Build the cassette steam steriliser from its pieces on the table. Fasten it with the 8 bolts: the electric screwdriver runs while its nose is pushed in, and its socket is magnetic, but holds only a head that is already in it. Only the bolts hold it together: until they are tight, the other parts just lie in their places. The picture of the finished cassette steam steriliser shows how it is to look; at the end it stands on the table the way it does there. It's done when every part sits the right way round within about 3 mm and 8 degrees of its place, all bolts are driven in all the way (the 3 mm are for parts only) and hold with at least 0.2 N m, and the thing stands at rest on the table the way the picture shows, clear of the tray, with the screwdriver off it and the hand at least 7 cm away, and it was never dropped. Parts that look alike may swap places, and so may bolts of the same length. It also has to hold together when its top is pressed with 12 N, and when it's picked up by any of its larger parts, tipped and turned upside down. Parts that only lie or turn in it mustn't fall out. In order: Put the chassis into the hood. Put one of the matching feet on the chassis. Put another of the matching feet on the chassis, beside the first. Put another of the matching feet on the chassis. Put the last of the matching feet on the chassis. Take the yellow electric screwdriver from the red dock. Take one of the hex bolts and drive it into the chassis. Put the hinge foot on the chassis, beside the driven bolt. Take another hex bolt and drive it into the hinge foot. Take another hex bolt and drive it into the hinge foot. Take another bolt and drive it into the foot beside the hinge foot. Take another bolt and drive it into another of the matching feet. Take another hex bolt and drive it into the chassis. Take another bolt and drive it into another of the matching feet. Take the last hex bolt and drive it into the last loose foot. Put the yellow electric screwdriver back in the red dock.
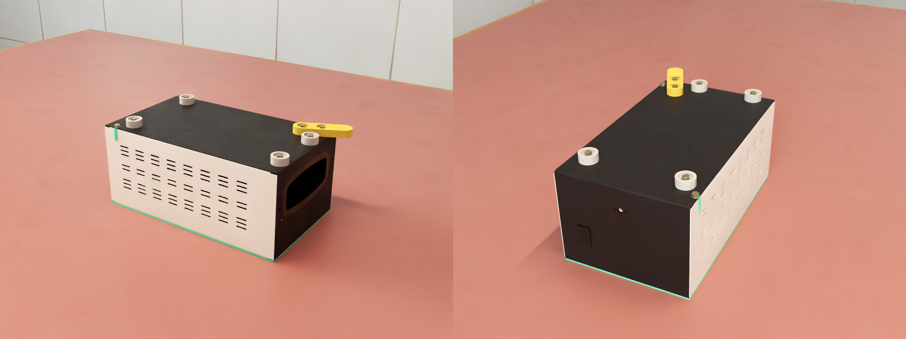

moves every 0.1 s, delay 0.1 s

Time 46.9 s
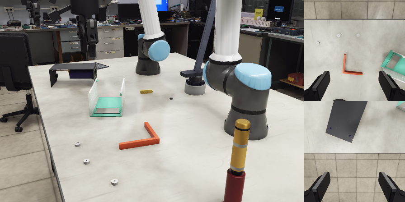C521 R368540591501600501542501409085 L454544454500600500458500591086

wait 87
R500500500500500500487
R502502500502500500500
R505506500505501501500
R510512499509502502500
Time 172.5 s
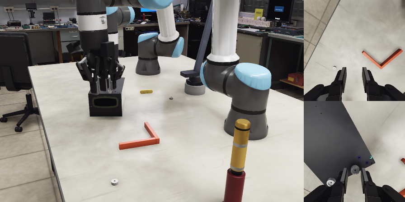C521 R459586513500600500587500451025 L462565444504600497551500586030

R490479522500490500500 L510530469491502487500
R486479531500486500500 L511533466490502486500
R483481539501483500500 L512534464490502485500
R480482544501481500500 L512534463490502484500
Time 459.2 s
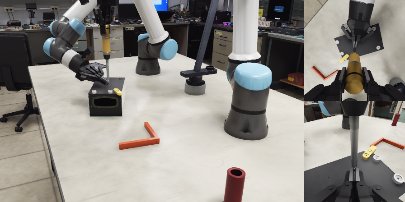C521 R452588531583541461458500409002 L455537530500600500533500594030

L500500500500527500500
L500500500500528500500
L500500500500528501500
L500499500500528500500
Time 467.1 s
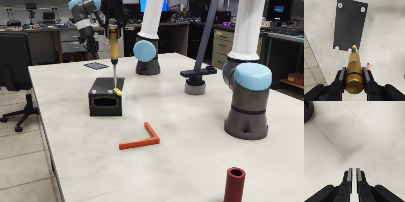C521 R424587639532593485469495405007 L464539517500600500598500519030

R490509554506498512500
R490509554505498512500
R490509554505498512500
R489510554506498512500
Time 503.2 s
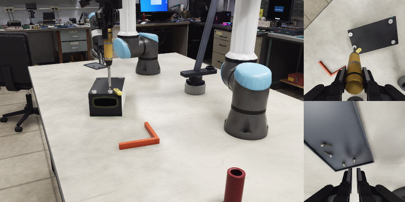C521 R422608696517591461593499538009 L460539512499600500525500597030

R500502500
hold
hold
hold
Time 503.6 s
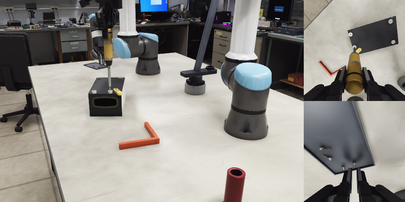C521 R421609697516591462593499538009 L460539512499600500525500597030

hold
hold
hold
hold
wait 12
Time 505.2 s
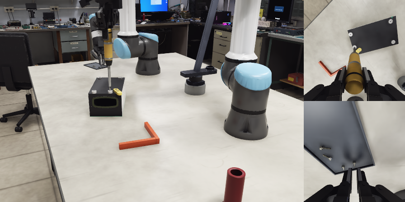C521 R421609697516591462593499538009 L460539512499600500525500597030

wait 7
R500501499
R500502499
R500504500
R500505501
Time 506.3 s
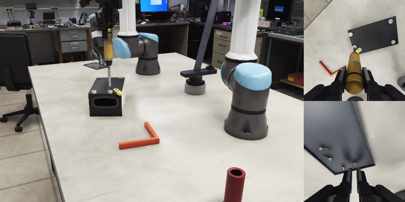C521 R421610696516591462593499538009 L460539512499600500525500597030

R500504500
R500503500
R500503500
R500503500
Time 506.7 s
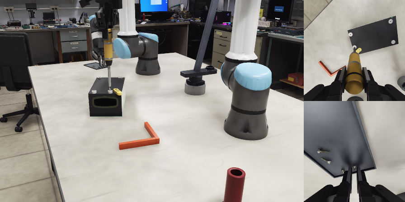C521 R421612696516591462593499538009 L460539512499600500525500597030

R500500500
hold
hold
hold
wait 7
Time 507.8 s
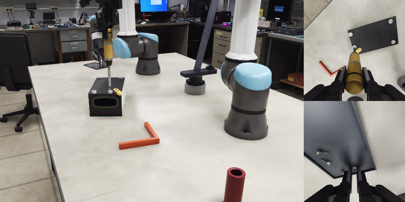C521 R421612696516591462593499538009 L460539512499600500525500597030

hold
hold
hold
hold
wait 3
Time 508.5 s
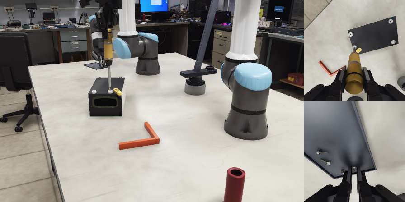C521 R421612696516591462593499538009 L460539512499600500525500597030

hold
hold
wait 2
R500500500500500500491
hold
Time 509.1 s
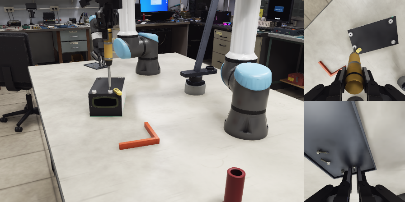C521 R421612696516591462593499538009 L460539512499600500525500597030

L500500500
L500502500
L500503500
L501504500
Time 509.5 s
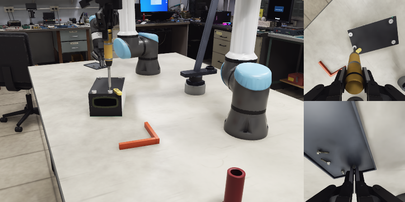C521 R421612696516591462593499538002 L460540512499600500525500597030

L501503500
L500502500
L499501500
L500501500
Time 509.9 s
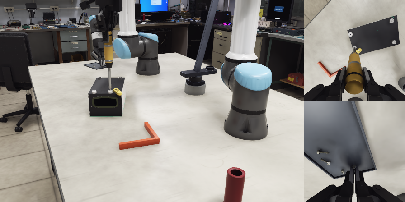C521 R421612696516591462593499538002 L460541512499600500525500597030

hold
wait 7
L500500500
hold
L499501500
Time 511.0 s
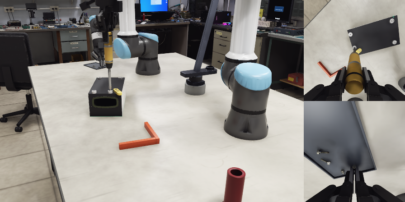C521 R421612696516591462593499538002 L460542512499600500525500597030

L499502499
L500503499
hold
hold
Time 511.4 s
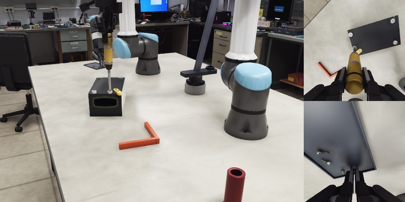C521 R421612696516591462593499538002 L460543512500600500525500597030

hold
hold
hold
hold
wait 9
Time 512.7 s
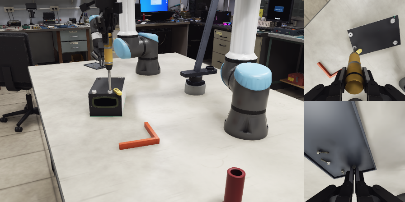C521 R421612696516591462593499538002 L460543512499600500525500597030

hold
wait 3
R500499500 L500500500
R500497500
R500493499 L500501500
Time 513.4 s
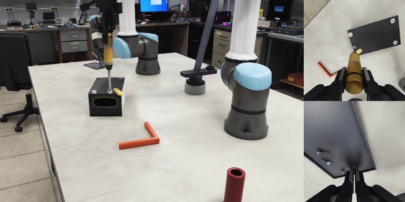C521 R421612696516591462593499538002 L460543512499600500525500597030

R501489494501502499500 L500503500
R502486487503504497500 L500504500
R503483478505507495500 L500505500
R504481470507510493500
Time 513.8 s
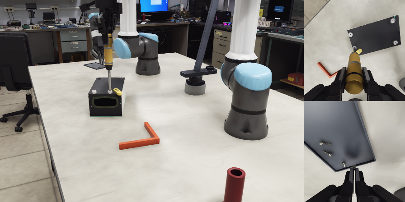C521 R422608695516591463593498536002 L460543512499600500525500597030

R506482461509512492500
R507483454510515490500
R508484450510516490500
R508485450510516490500
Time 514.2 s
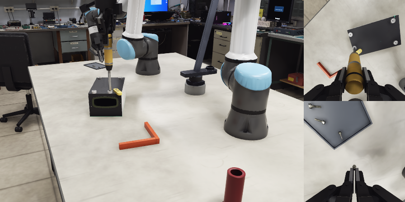C521 R424601680521594472597484519002 L460543512500600500525500597030

R507486450510516489500
R507486449511517489500
R507486449511517489500 L500503500
R507487448510517489500
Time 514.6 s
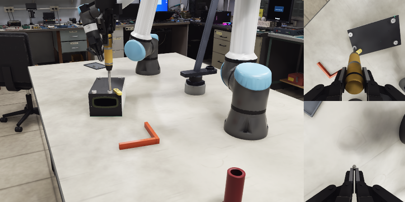C521 R428593656531594484594467488002 L460544512500600500525500597030

R507489449510517489500
R507490449510517489500
R508489448510518489500
R508489449510517489500
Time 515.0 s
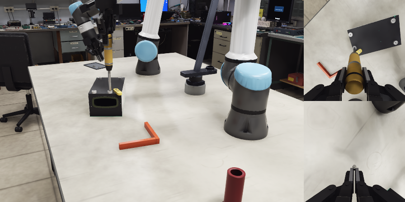C521 R431589637540591492583460462002 L460544512500600500525500597030

R507490449510517489500
R507491448510518488500
R507492448510518488500
R507493448510518488500
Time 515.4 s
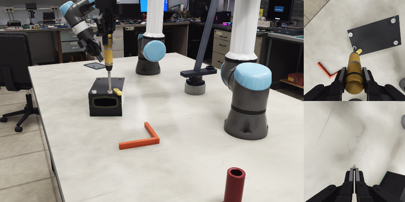C521 R434583612553585496561458433002 L460544512500600500525500597030

R507493447510518488500
R506493447510518488500
R506494446511517488500
R506495445511518488500
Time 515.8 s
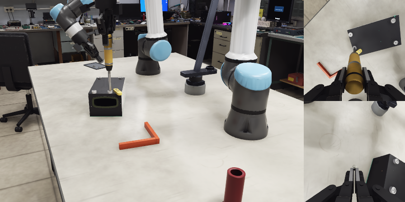C521 R438580592563577495538463415002 L460544512500600500525500597030

R506495446510518489500
R506496446510518489500
R506497447511518488500
R507499449511518488500
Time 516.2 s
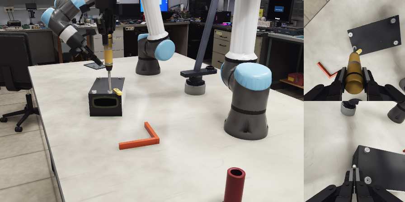C521 R441578569573568491510476403002 L460544512500600500525500597030

R508501452509516489500
R508504458507514491500
R510509466506511493500
R511513475504509495500
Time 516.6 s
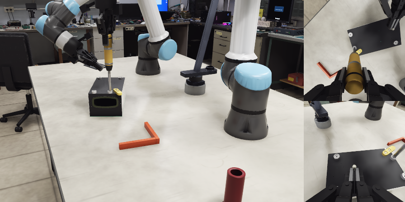C521 R445578546580558483483495402002 L460544512500600500525500597030

R512516484
R510517492500503499500
R509516496
R507512497
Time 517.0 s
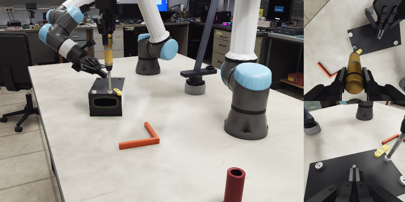C521 R450583538581555479475500403002 L460544512500600500525500597030

R504507498500500501500
R502504499
hold
hold
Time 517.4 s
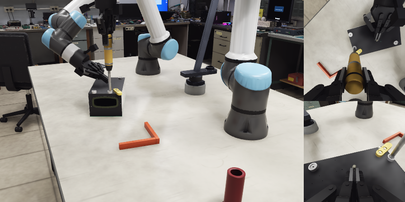C521 R453587537581555479474500403002 L460544512500600500525500597030

hold
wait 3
L500503500
hold
L500504500
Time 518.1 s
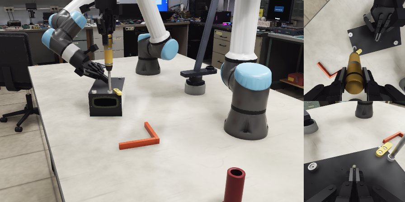C521 R453587537581555479474500403002 L460544512500600500525500597030

hold
hold
L500503500
hold
